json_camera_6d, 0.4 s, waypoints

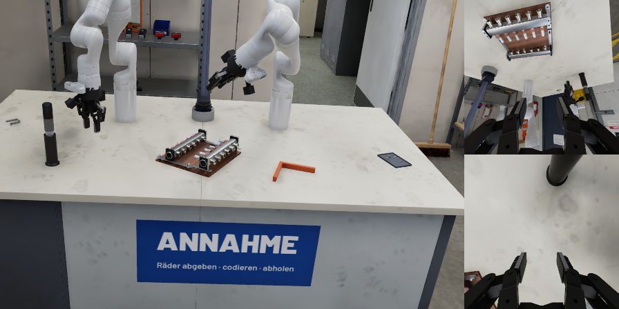R -499 -107 1785, -7 90 42, -80 -30 52, 49. L -49 -226 1615, -61 42 67, -61 30 -74, 49. Camera 1566, 7 -90 -42
{"right": {"position": [-0.499, -0.107, 1.785], "rotation": [-0.599, 0.303, -0.741, -0.798, -0.303, 0.521], "gripper": 0.049}, "left": {"position": [-0.049, -0.226, 1.615], "rotation": [0.510, 0.857, -0.078, -0.610, 0.296, -0.735], "gripper": 0.049}}

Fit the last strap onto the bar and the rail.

{"right": {"position": [-0.639, -0.131, 1.848], "rotation": [-0.648, 0.285, -0.706, -0.758, -0.323, 0.566], "gripper": 0.049}, "left": {"position": [-0.049, -0.226, 1.615], "rotation": [0.508, 0.858, -0.078, -0.608, 0.293, -0.738], "gripper": 0.049}}
